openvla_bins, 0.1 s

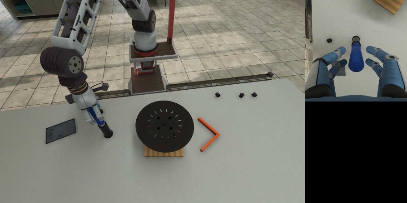R -238 51 575, 2 62 78, 46 69 -56, 49, tips 18 -33 147, 18 32 146, -18 33 146, -18 -33 146. Base. Camera 672, -3 -62 -78

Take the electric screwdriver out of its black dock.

128 134 136 128 128 128 100 128 128 128 128 128 128 128 128 128 128 128 128 128 128 128
